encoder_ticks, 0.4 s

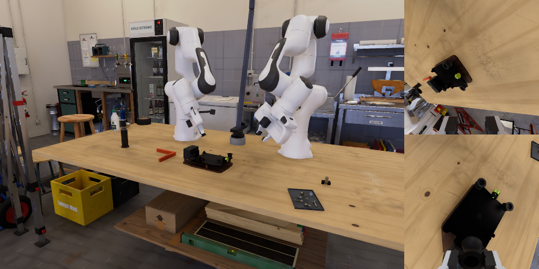R joints 23 1 20 150 68 23 -145, 397 -51 919, -1 49 -87, 82 50 28, 27. L joints -3 -11 7 157 55 44 -73, 434 267 947, 2 -56 -83, 56 69 -45, 32. Camera 1516 540 1229, -86 -45 -25, -47 88 0
2310,2056,2272,3754,2826,2306,394,27,2019,1918,2130,3838,2672,2554,1213,32

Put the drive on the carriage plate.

2344,2086,2265,3784,2370,2240,519,0,1951,1917,2117,3886,2419,2421,1138,32
